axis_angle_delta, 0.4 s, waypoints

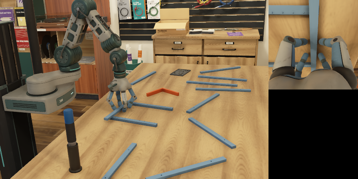R 451 107 786, 0 0 -100, -58 81 0, 58, tips 0 -38 158, 38 0 158, 0 38 158, -38 0 158. Base. Camera 1007 -1332 1400, -30 90 -32, 95 30 -5

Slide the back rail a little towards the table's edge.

gripper: 4.2; thumb: 0.0 0.9 0.0; index: -0.9 0.0 0.0; middle: 0.0 -0.9 0.0; ring: 0.9 0.0 0.0
